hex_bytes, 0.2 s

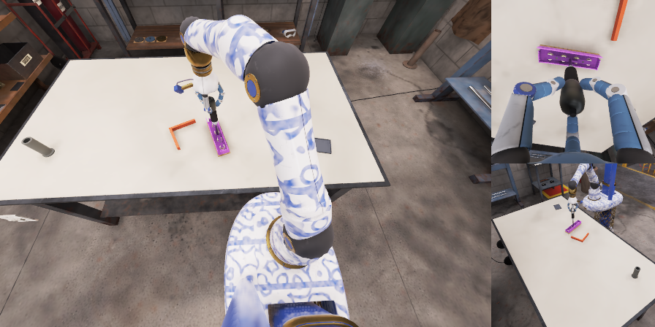R -135 496 525, -2 100 6, 1 -6 100, 30, tips 0 -23 146, 16 11 146, -23 12 145. Base. Camera 701, 0 88 48, 100 0 0

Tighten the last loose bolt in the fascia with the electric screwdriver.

800800800800800800E5B800800800800800800800800800800800800
